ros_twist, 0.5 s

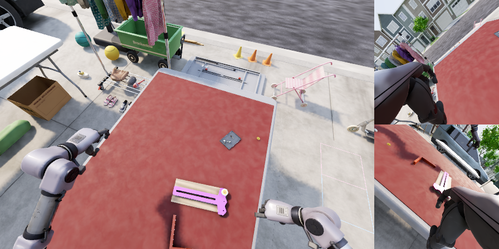R 246 -349 832, 0 0 -100, 29 96 0, 26, tips 15 18 108, 23 75 109, 5 44 74, -11 40 66, -27 37 60. L 509 360 1027, 26 0 -97, -91 35 -24, 26, tips 15 -18 108, 23 -75 110, 5 -43 74, -11 -40 66, -27 -37 60. Base. Head 0 58. Camera 229 0 1627, 53 0 -85, 0 -100 0

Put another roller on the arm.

right_twist: {linear: {x: -0.011, y: -0.014, z: 0.001}, angular: {x: 0.02, y: -0.01, z: 0.04}}
right_gripper: {position: 0.026}
right_thumb: {thumb_x: 0.000, thumb_y: 0.000, thumb_z: 0.000}
right_index: {index_x: 0.000, index_y: 0.000, index_z: 0.000}
right_middle: {middle_x: 0.000, middle_y: 0.000, middle_z: 0.000}
right_ring: {ring_x: 0.000, ring_y: 0.000, ring_z: 0.000}
right_little: {little_x: 0.000, little_y: 0.000, little_z: 0.000}
left_twist: {linear: {x: 0.000, y: 0.000, z: 0.000}, angular: {x: 0.00, y: 0.00, z: 0.00}}
left_gripper: {position: 0.027}
left_thumb: {thumb_x: 0.000, thumb_y: 0.000, thumb_z: 0.000}
left_index: {index_x: 0.000, index_y: 0.000, index_z: 0.000}
left_middle: {middle_x: 0.000, middle_y: 0.000, middle_z: 0.000}
left_ring: {ring_x: 0.000, ring_y: 0.000, ring_z: 0.000}
left_little: {little_x: 0.000, little_y: 0.000, little_z: 0.000}
cmd_vel: {linear: {x: 0.000, y: 0.000}, angular: {z: 0.000}}
head: {pan: 0.00, tilt: 0.00}
